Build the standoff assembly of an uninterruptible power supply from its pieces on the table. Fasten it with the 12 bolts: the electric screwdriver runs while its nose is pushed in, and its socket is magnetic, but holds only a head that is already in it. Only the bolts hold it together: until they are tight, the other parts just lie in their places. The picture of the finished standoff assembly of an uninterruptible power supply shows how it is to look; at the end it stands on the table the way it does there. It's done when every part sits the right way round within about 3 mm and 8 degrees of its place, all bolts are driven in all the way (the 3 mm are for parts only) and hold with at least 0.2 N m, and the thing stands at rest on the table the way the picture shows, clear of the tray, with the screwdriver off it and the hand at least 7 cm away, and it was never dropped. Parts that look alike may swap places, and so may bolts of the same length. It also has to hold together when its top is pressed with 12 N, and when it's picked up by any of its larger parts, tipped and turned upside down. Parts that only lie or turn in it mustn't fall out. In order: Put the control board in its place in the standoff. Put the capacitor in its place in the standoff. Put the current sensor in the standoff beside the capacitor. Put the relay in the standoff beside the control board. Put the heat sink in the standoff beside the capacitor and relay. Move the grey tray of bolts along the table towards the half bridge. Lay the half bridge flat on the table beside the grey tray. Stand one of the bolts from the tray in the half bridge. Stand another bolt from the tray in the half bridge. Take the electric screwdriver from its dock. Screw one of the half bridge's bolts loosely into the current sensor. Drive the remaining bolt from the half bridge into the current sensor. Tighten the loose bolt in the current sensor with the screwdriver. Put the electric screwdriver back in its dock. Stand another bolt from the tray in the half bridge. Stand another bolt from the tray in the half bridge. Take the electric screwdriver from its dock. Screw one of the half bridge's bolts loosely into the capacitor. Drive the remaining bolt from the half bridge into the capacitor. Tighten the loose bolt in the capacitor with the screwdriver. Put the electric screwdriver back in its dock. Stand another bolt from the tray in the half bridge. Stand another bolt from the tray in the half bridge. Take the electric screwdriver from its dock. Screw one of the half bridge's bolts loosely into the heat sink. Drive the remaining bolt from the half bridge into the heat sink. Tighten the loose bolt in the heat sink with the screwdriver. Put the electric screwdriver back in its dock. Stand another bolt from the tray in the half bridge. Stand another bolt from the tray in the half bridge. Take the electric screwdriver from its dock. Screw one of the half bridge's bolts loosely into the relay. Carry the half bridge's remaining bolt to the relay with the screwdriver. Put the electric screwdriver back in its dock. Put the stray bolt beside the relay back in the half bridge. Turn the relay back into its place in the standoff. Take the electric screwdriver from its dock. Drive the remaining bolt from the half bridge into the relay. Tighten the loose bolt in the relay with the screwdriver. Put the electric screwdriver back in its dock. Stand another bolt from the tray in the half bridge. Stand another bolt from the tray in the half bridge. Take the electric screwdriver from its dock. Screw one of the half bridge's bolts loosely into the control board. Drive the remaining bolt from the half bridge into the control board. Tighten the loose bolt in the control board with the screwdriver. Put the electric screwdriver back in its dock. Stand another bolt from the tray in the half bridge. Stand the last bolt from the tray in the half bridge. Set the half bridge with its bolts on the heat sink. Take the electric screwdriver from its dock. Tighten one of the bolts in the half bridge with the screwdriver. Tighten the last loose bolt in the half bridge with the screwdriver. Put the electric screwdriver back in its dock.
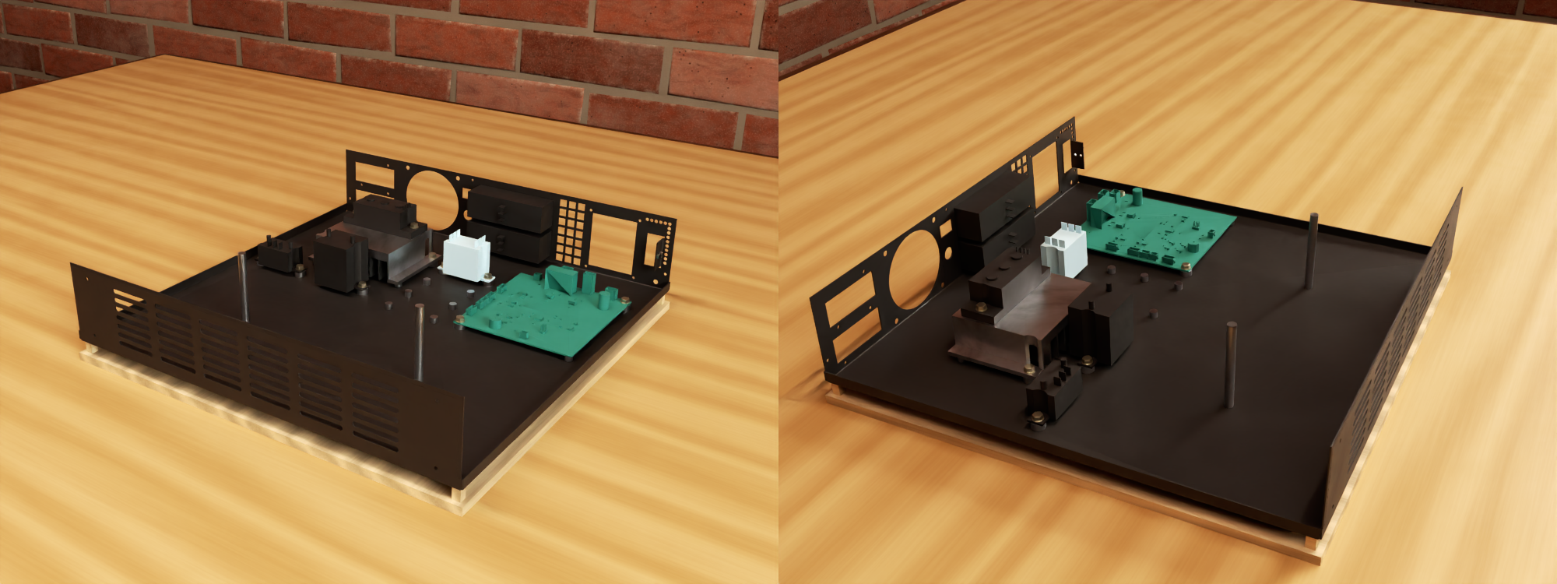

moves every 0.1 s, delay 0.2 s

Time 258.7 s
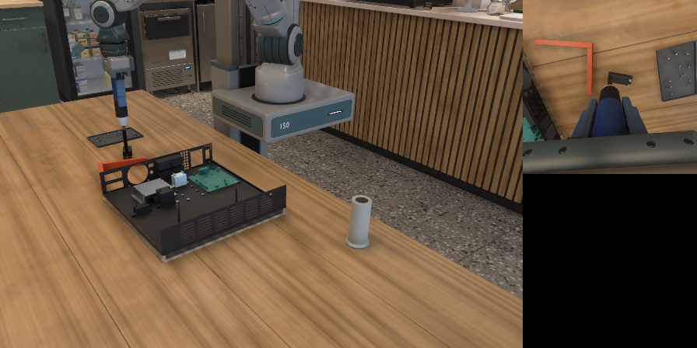C525 R407594558499600500453500588033e482489544

R513468467500481500500
R516469461500477500500
R517475457500474500500
R518481455499472500500
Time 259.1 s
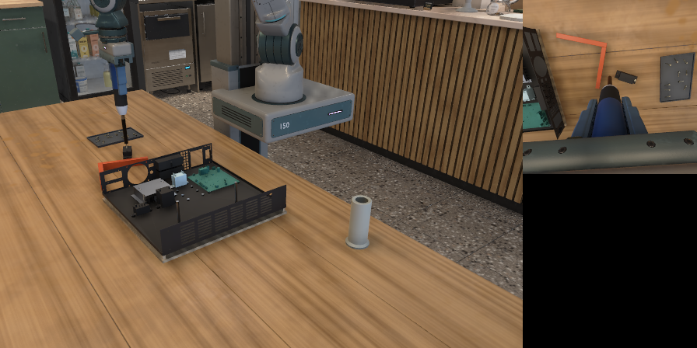C525 R410583550499600500439499580033e489485546

R519488453499471500500
R519494452500470500500
R520498451500469500500e509503491
R521499449500469500500
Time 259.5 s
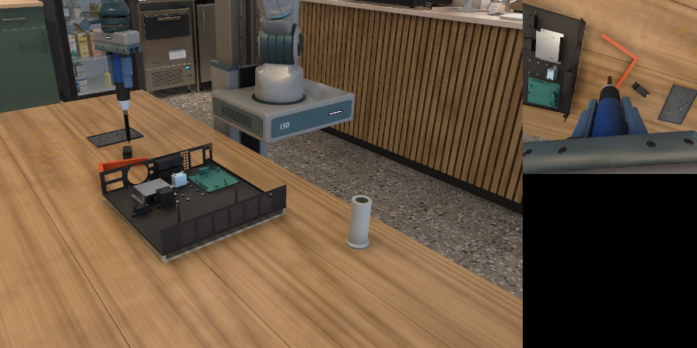C525 R416576534499600499417500555033e497481549

R521499450500470500500
R521499451500470500500
R520499450499470500500
R519499449499470500500
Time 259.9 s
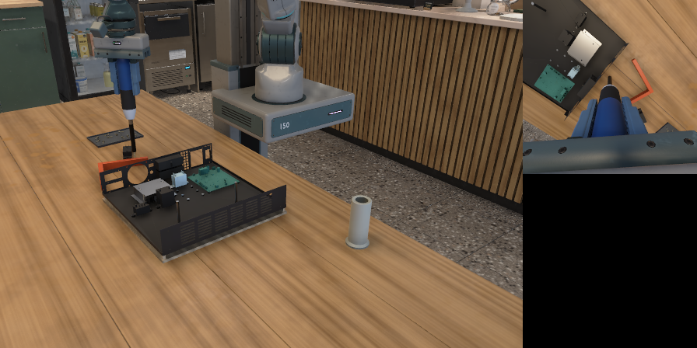C525 R425575511499600500400499510033e500482545

R518499452500470500500
R518499454500470500500
R517502461500475500500
R514507469499481500500
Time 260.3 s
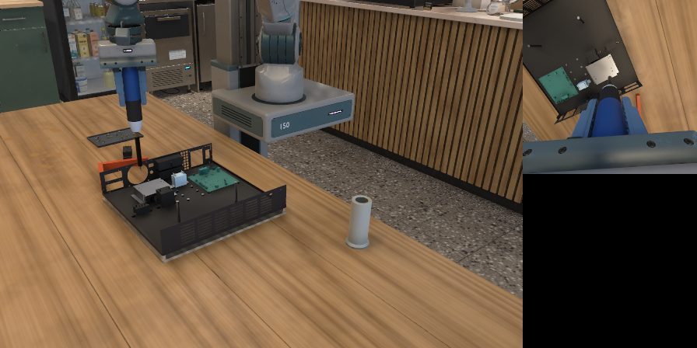C525 R433575491500600499406499467033e501486540

R508514481499488500500
R503517492e500509490
R502516499500498500500
R501511500
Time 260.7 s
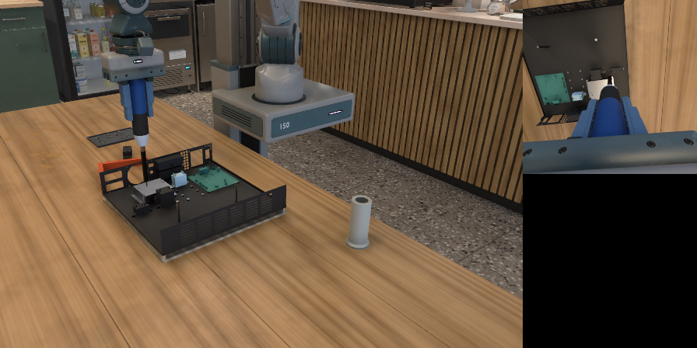C525 R439578477500600499419499441033e500490535

R501505500500500500500
hold
hold
R500499501
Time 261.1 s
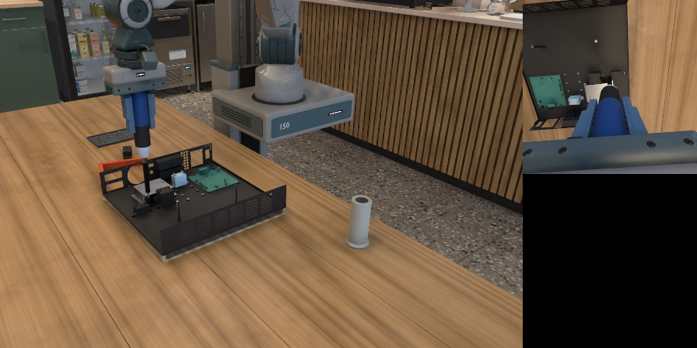C525 R439583477500600499420499440033e500492533

hold
hold
hold
hold
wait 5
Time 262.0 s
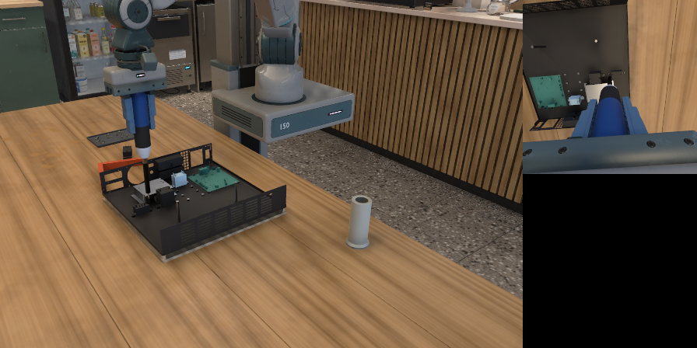C525 R439583477500600499420499440033e500492533

hold
hold
hold
hold
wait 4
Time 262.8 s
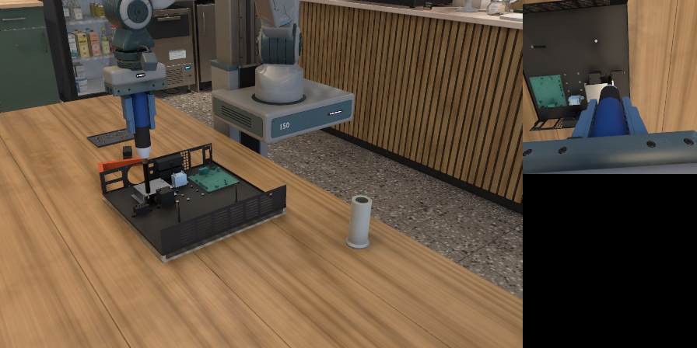C525 R439583477500600499420499440033e500492533

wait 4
R500502500
R500506500
R500510500
R500512501
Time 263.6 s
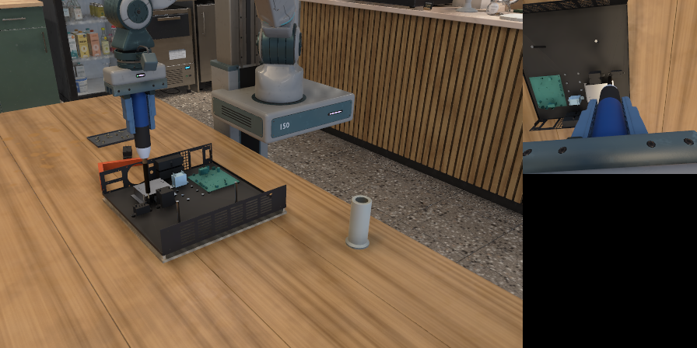C525 R439583477500600499420499440033e500492533

R501510501
R501507500
R500504500
R500503501
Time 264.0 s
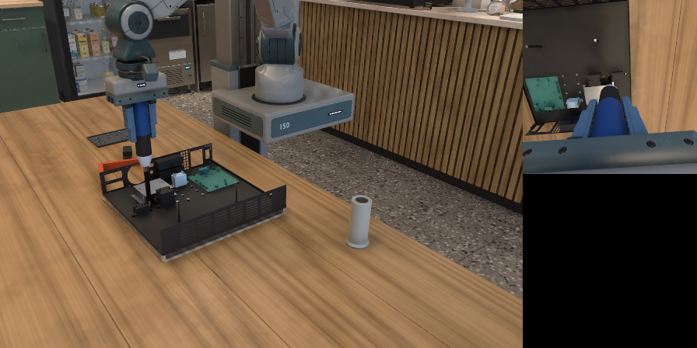C525 R439589477500600499420499440033e500494531

R500501501
hold
R500500500
hold
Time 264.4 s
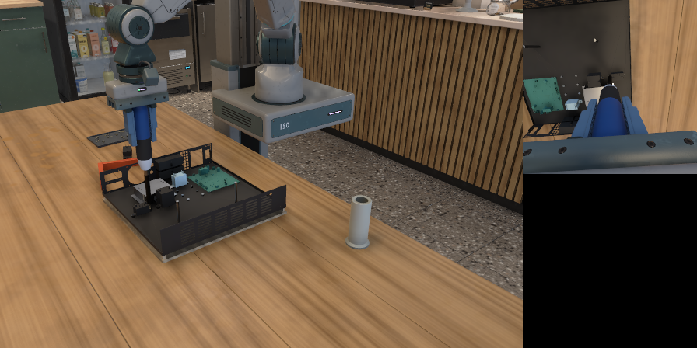C525 R439590477500600499420499440033e499494531

hold
hold
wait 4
R501499501
R501500501
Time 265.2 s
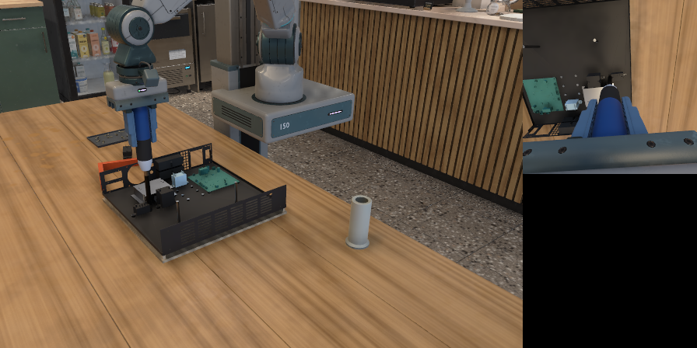C525 R439591477500600499420499440033e499494531

R501500501
R501501501
R501501501
R500501500
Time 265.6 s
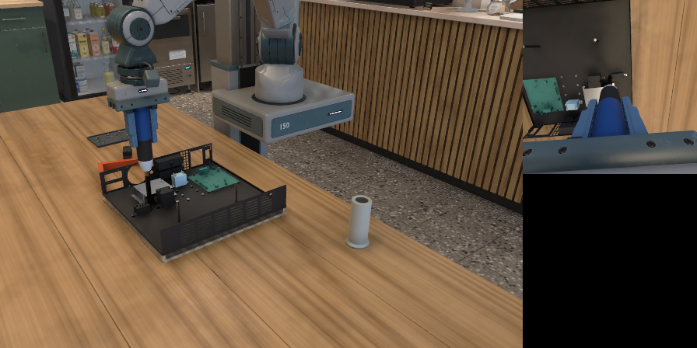C525 R440591477500600499420499440033e499494531

R500501499
hold
hold
hold
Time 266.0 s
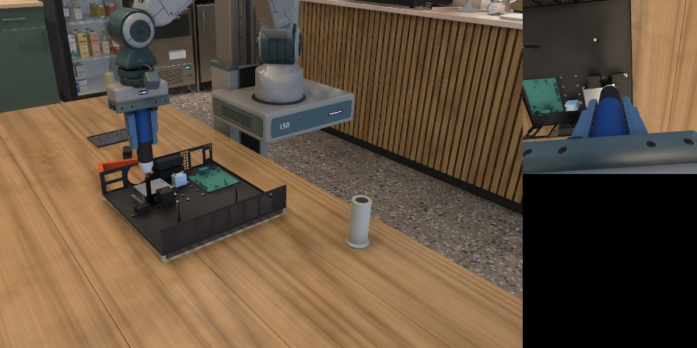C525 R440592477500600499420499440033e499494530

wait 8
R500498500
hold
R499498500
hold
R499500500
hold
R500501500
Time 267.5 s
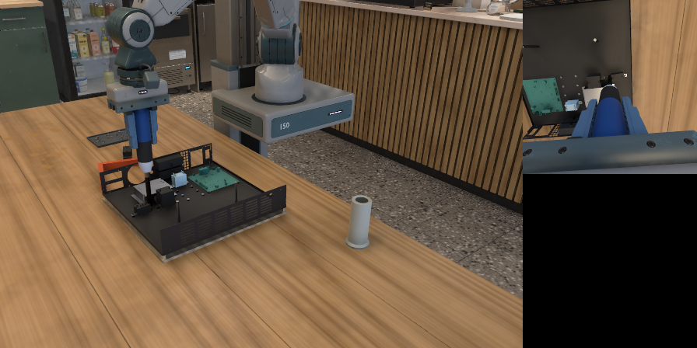C525 R440592477500600499420499440033e499494530

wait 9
R500500500
R500499499
R499498499
hold
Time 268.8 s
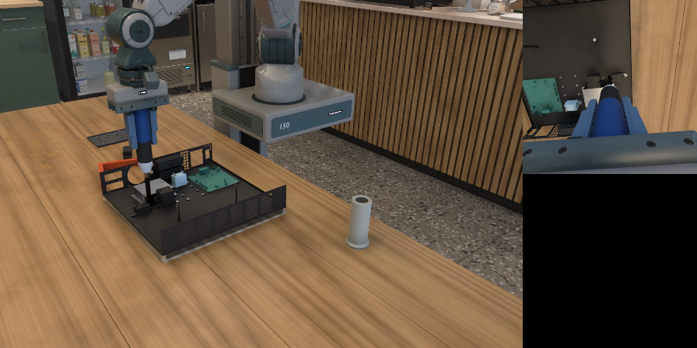C525 R439592477500600499420499440033e499495530

R500497500
R501498500
R501500500
R500502500
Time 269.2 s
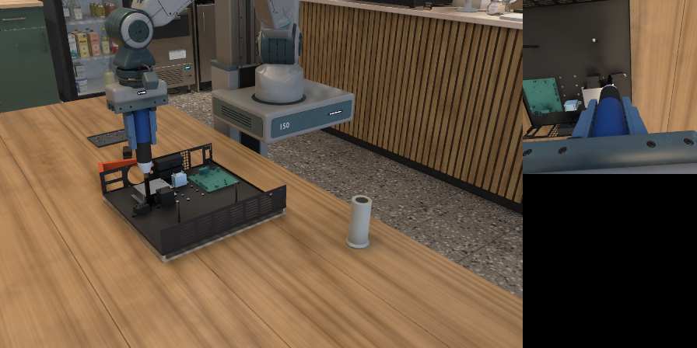C525 R439592477500600499420499440033e499495530

hold
hold
hold
hold
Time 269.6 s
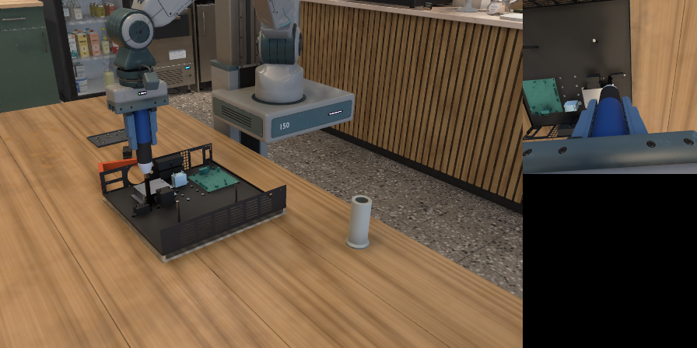C525 R439592477500600499420499440033e499495530

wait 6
R500501500
hold
R500503500
R500504500
R500504500
hold
R500503500
hold
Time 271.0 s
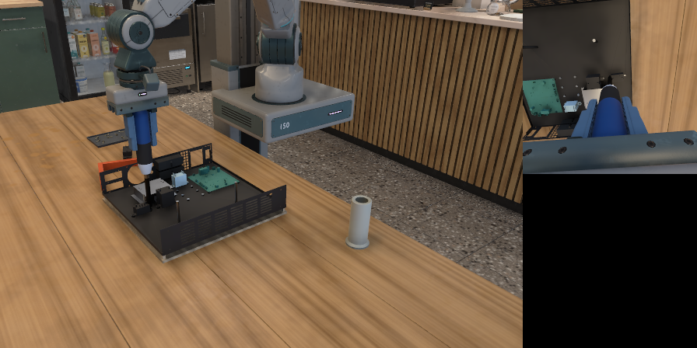C525 R439593477500600499420499440033e499495530

hold
hold
hold
R500500500
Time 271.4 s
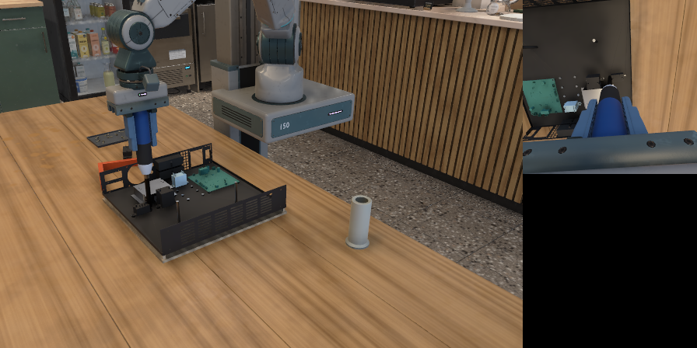C525 R439593477500600499420499440033e499495530

R500499500
hold
hold
hold
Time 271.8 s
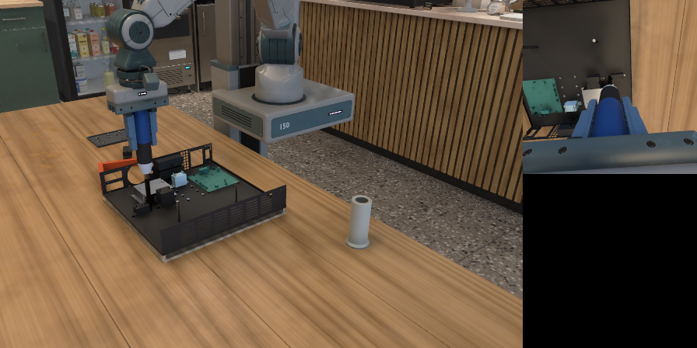C525 R439592477500600499420499440033e499495530

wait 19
R500500500
R501498500
R501497501
R500495501
R500493501
R501491501
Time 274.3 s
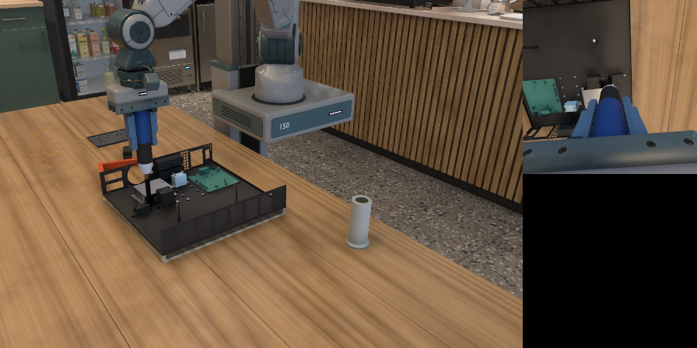C525 R440592477500600499420499440033e499495530

R502492501
R501491501
R501486501
R501479500
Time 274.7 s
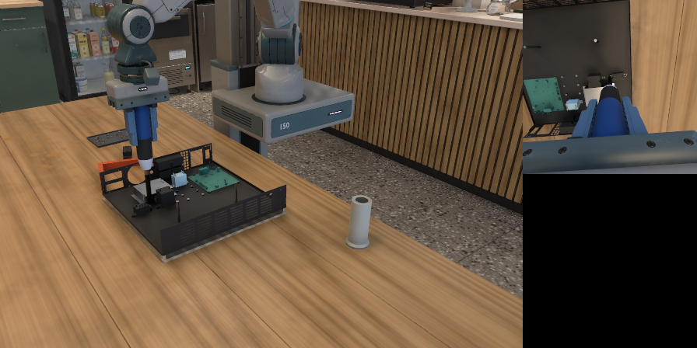C525 R440590477500600499420499440033e499494531

R501474501500501500500
R499472505500504500500
R496473511500508500500
R493476519500513500500
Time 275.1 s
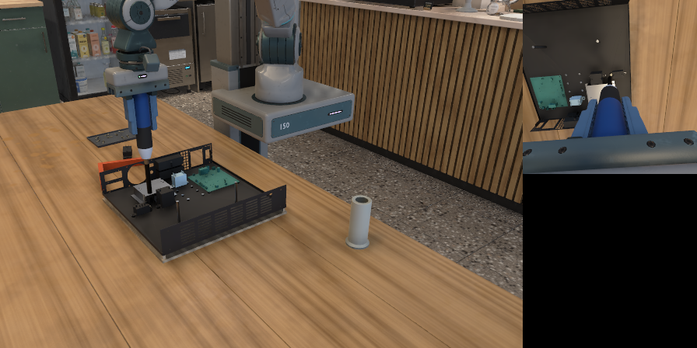C525 R440583477500600499420499441033e500491534

R490480526500519500500
R487483533500524500500e505489513
R485486537500528500500
R484489539500529500500
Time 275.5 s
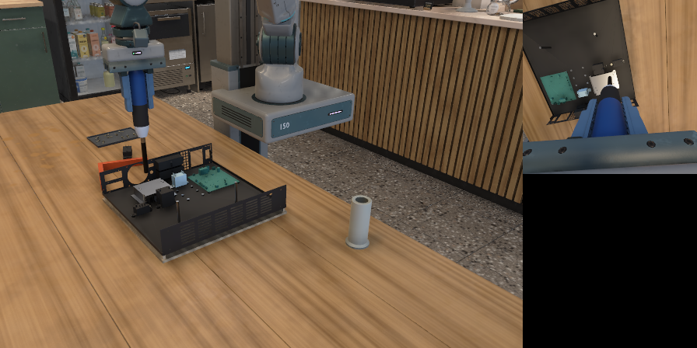C525 R438573484500600499410499456033e502486539

R483492540500530500500
R483495541500530500500
R483497540501530500500
R483499540501530500500
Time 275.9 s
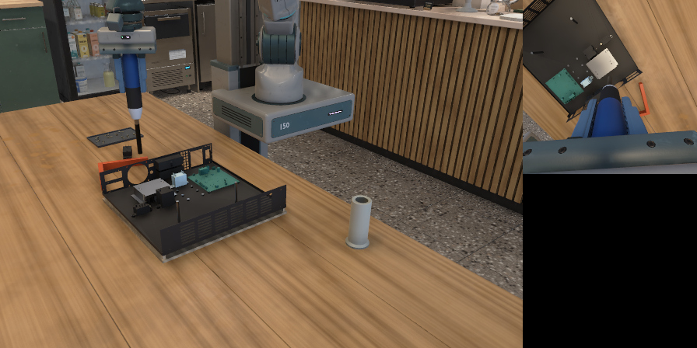C525 R431569500499600499400499495033e503482545

R483500541500530500500
R484499542500530500500e497498504
R484498541500529500500
R485498540500529500500
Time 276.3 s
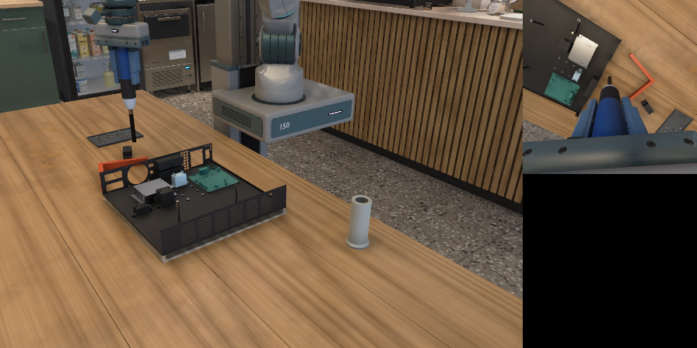C525 R424569517499600499407499537033e502480549

R484499541500530500500
R484501542500530500500
R484505541501530500500
R484511541501529500500
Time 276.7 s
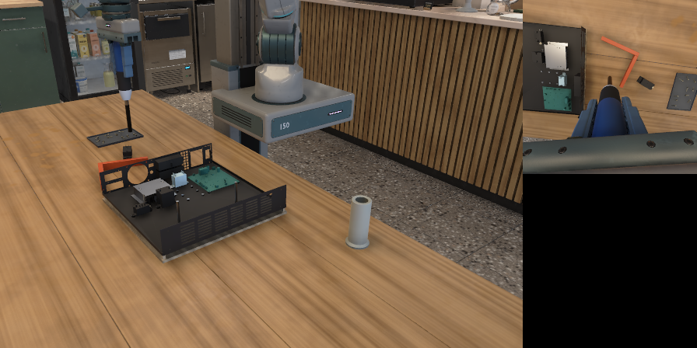C525 R418568534499600499430500572033e500479550

R484517541500529500500e481511490
R484524541500529500500
R485529538500528500500
R487532535500526500500
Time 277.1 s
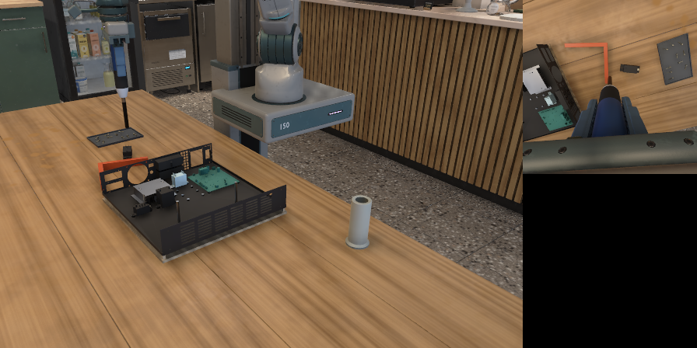C525 R411573551499600500466500594033e494482548

R491528527500520500500
R496521514500511500500
R499512503
R500505499
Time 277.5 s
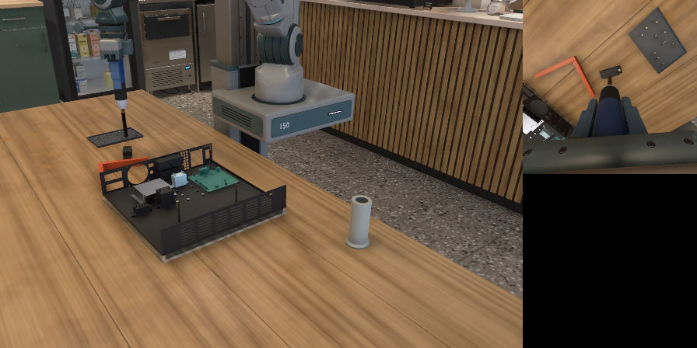C525 R406584564499600500499500600033e483488544

hold
hold
hold
hold
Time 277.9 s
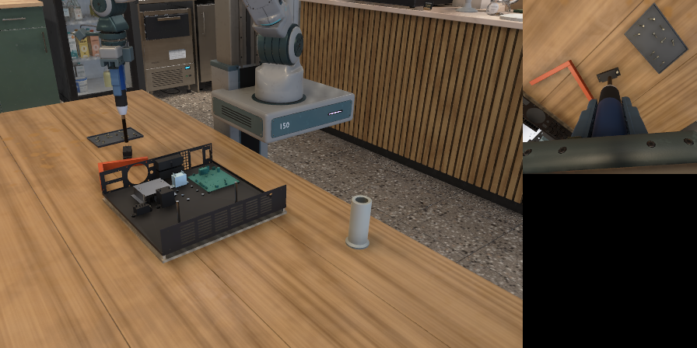C525 R406589566499600500504500600033e481490544

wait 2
R500499501
R500500503
R499501507
R498503512
R497505515
R497507513
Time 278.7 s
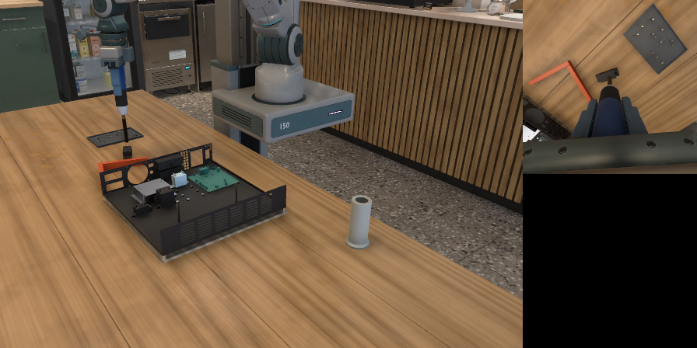C525 R406589567499600500504500600033e480490544

R498507508
R499507503
R500506500
R500505499
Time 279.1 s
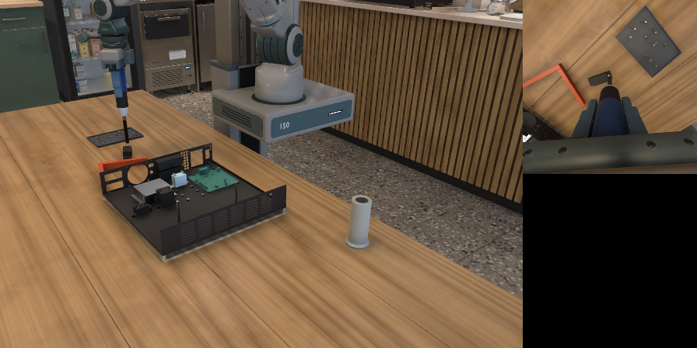C525 R404592572499600500504500600033e477491545

R501503500
hold
R501499502
R501498502
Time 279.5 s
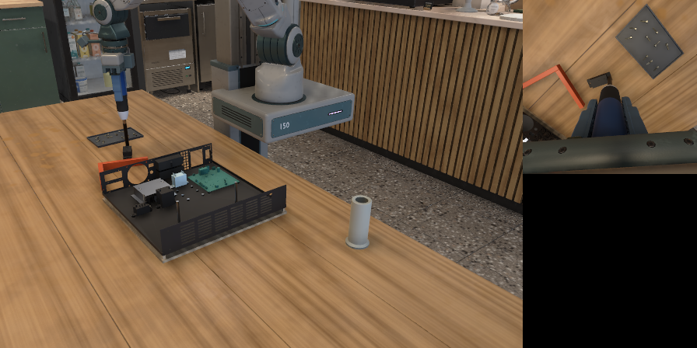C525 R404595572499600500504500600033e476492545

R502497501
R505497499
R508498498
R506501499e504501496
